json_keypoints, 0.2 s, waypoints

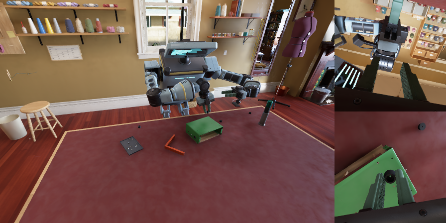R 431 86 152, 0 29 -96, 4 96 29, 19. L 442 193 276, -3 -100 0, 100 -3 0, 36. Base. Camera 1260 -399 688, -84 20 -51, 23 97 0
{"right": {"points": [430.8, 50.9, 266.7, 430.3, 67.7, 146.3, 431.7, 104.8, 157.7]}, "left": {"points": [445.8, 313.3, 275.0, 470.3, 192.5, 275.5, 414.0, 194.2, 275.6]}, "base": [0.0, 0.0, 0.000]}

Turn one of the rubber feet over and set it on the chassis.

{"right": {"points": [429.2, 95.9, 254.1, 428.8, 87.6, 133.1, 430.1, 122.5, 135.8]}, "left": {"points": [445.6, 312.7, 275.3, 470.1, 191.9, 275.6, 413.8, 193.6, 275.7]}, "base": [0.0, -0.1, 0.000]}
